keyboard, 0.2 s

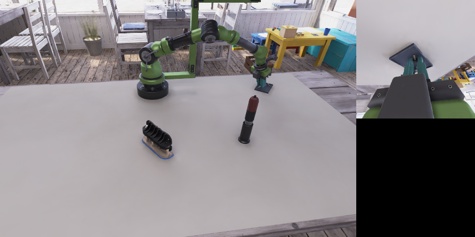R 477 580 1115, 32 92 22, -56 0 83, 13. Camera 604, 1 60 80, 100 -1 0

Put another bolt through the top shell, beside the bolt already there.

> a3 r11 s2 x13
